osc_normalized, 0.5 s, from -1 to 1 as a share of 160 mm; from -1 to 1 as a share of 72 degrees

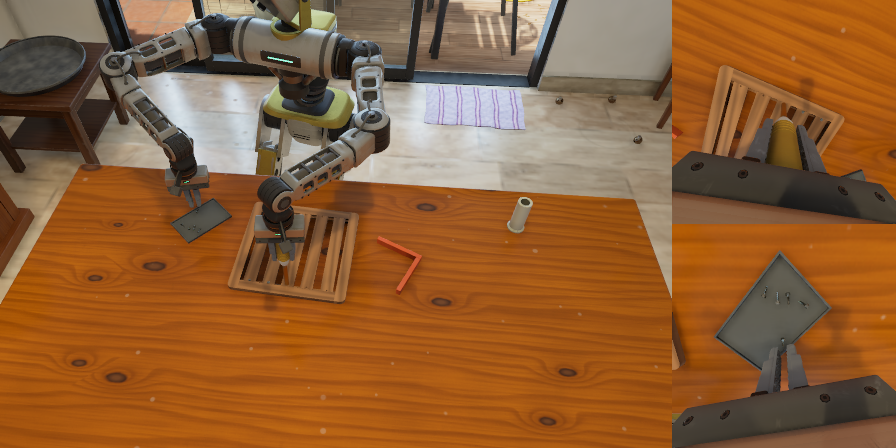R 425 -162 41, 0 0 -100, 46 -89 0, 10. L 586 188 143, 2 1 -100, 35 -94 0, 31. Base. Camera 1267 555 1171, -61 -21 -77, -32 95 0

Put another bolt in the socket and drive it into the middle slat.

[0.058, 0.035, -0.074, -0.002, 0.000, 0.026, 0.82, -0.009, 0.007, -0.034, 0.000, 0.000, 0.000, 0.61, 0.000, 0.000, 0.000]
